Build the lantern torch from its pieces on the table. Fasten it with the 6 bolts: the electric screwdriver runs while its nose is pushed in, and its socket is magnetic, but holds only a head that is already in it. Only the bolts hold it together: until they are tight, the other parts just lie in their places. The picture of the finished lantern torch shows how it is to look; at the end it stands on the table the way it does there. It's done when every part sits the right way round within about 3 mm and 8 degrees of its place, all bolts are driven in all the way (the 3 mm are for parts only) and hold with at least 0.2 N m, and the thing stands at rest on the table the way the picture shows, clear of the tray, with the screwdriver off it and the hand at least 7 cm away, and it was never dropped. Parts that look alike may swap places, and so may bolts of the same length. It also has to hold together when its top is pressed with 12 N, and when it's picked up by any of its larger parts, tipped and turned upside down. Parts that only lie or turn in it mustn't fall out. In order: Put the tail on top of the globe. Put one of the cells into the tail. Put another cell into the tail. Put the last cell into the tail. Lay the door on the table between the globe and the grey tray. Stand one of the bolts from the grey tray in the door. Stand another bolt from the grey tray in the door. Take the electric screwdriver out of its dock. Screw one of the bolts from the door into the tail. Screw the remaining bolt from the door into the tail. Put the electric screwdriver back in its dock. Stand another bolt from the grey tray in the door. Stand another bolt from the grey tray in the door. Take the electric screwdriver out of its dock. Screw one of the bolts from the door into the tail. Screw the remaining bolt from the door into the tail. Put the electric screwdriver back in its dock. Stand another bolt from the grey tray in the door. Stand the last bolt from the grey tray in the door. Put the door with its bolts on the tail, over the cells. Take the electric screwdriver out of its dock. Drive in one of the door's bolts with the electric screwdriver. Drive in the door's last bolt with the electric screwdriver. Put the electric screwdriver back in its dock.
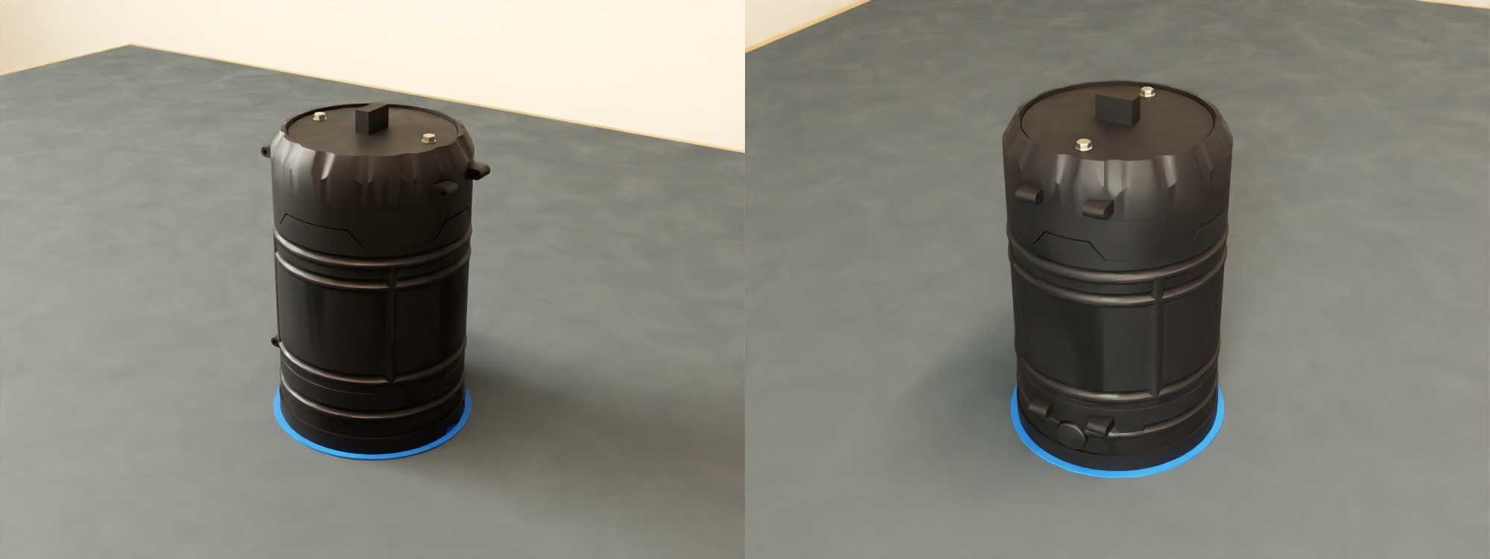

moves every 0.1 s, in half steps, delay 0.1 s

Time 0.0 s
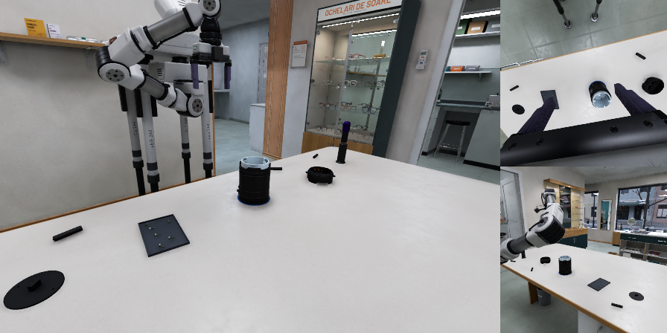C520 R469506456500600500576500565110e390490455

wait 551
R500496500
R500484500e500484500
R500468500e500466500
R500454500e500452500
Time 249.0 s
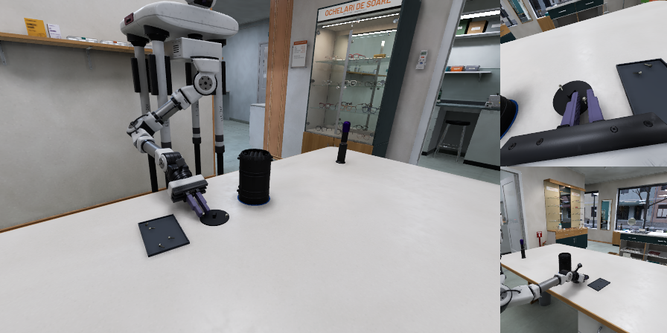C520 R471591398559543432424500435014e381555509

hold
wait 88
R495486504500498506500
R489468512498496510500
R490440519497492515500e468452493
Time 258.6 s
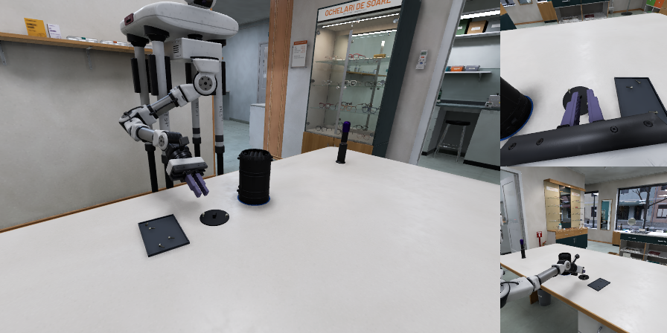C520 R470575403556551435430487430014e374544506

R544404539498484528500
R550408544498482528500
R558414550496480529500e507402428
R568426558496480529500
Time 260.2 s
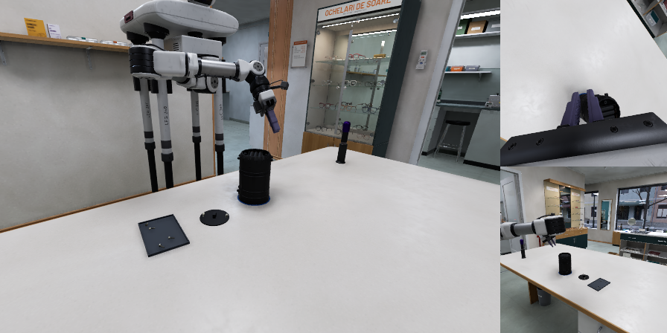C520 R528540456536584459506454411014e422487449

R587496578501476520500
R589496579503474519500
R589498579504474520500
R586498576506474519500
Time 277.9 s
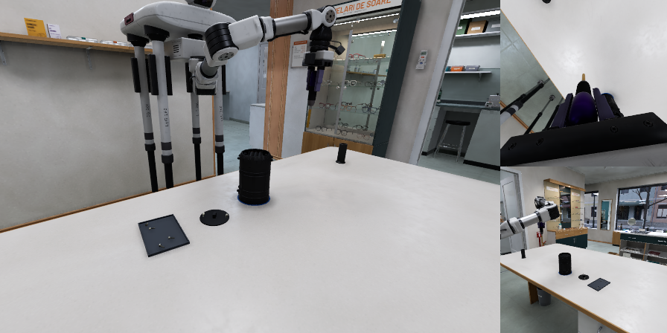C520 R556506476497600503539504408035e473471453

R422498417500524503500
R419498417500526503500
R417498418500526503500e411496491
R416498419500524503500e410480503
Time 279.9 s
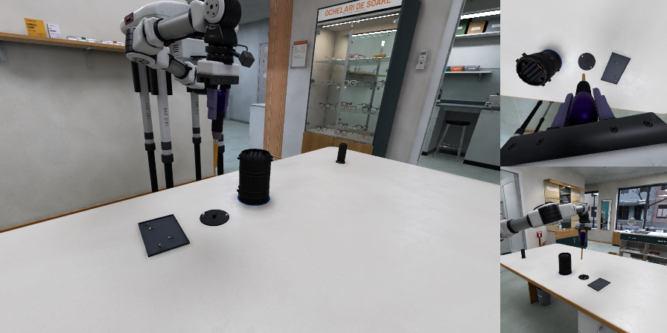C520 R479528400492600506449501414035e414479455

R476606478500522503500
R480598486498518501500
R485582495498512501500
R490564501
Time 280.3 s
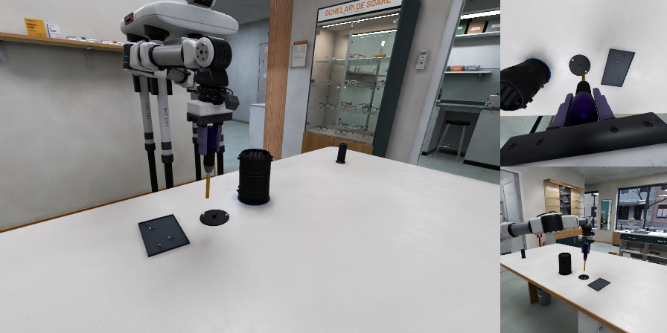C520 R475547397492599507439501421035e412486454

R494542502
R497520503
hold
hold
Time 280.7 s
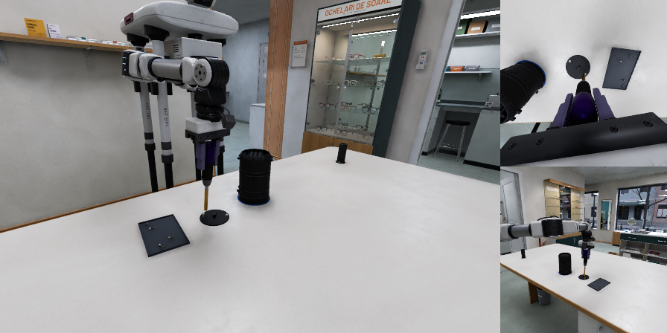C520 R474554398492599507438500421035e411491454

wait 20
R496500498
R490504495
R490506495
R496506498
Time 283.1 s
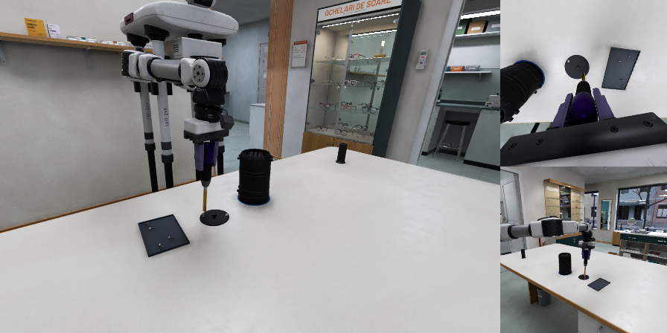C520 R473555397492599507438500421035e410491454

R498504501
R498504501
R500502500
R501502502
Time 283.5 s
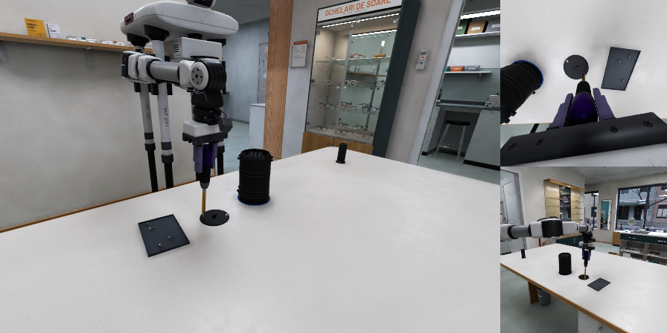C520 R473557397492599507438500421035e410492454

R501502502
R501502502
R503502497501500502500
R507502496504500505500
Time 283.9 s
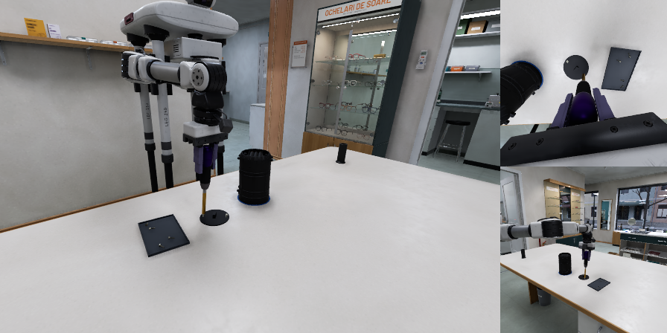C520 R473557397491599507438500421035e410492454

R509502495505500506500
R509502495504500505500
R512502492505500506500
R517504489509500511500
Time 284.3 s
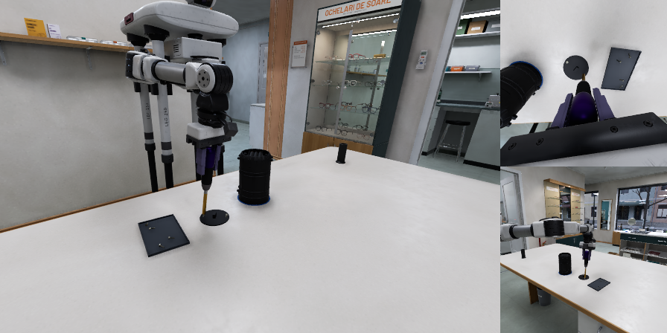C520 R475557395487599510438500421035e416492451

R517504489508500509500
R509502495504500505500
hold
R500500500
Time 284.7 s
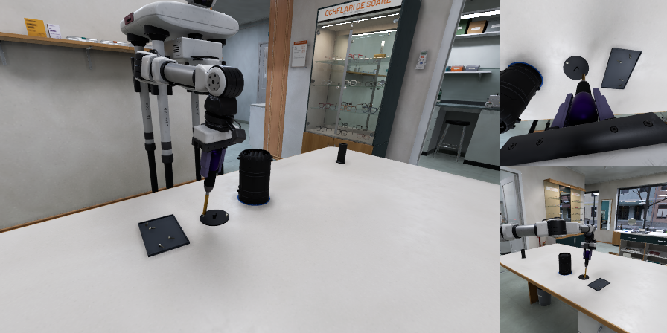C520 R477558394481597514438499421035e422492449

hold
hold
hold
hold
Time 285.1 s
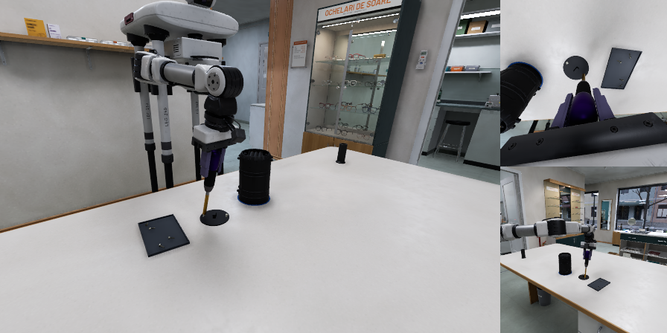C520 R477558394482597514438500421035e422492449

hold
hold
hold
hold
hold
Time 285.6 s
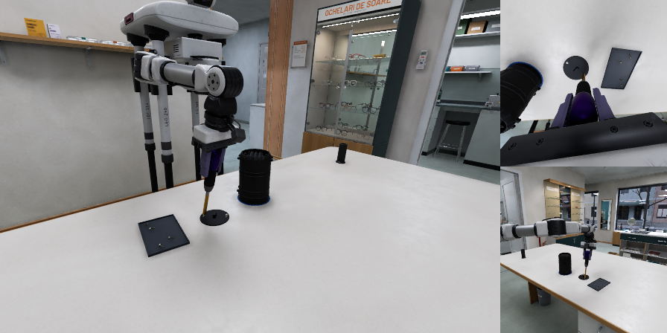C520 R477558394482597514438500421035e422492449

hold
hold
hold
hold
hold
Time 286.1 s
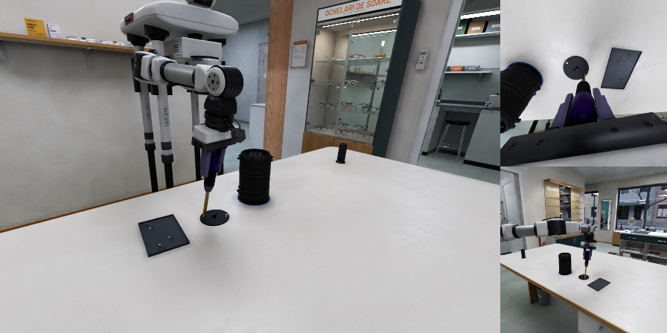C520 R477558394482597514438500421035e422492449

hold
R503502497501500502500
R510506487509502508500
R514510480516502513500
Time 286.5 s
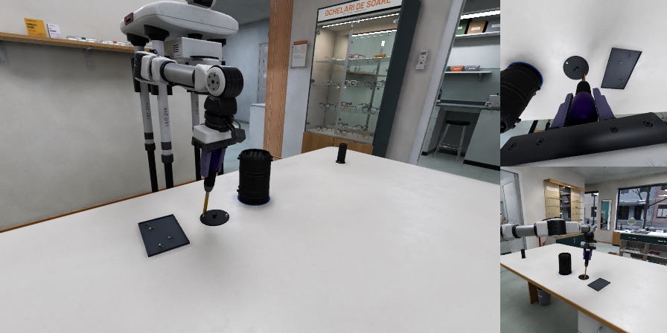C520 R477558394481597514438500421035e423492449

R513512484
R506512495503498503500
R500510500499500498500
R500512500
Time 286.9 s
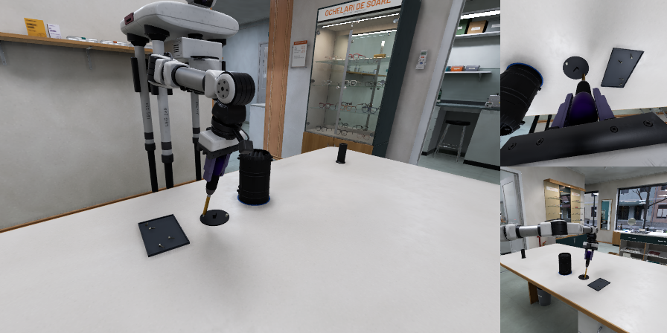C520 R479559391475594522438502422035e434495446

hold
hold
hold
hold
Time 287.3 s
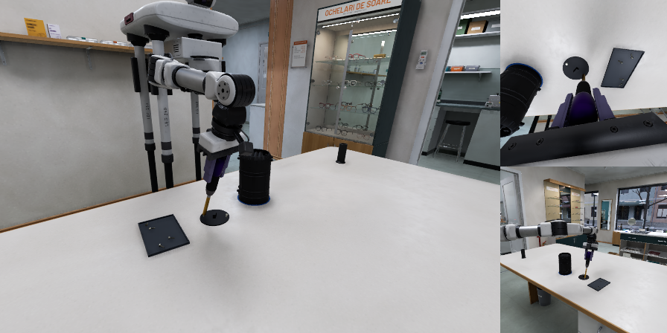C520 R479560391475594523438502422035e434495446

R497502500
R497496500
R499492498
R500490497
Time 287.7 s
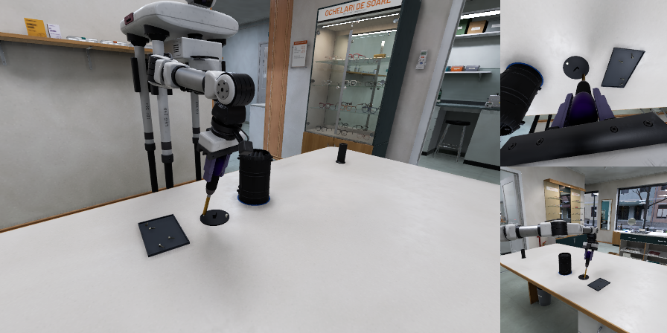C520 R479559391476594523437503422035e433494446

R503482497
R503480497
R503486497
hold
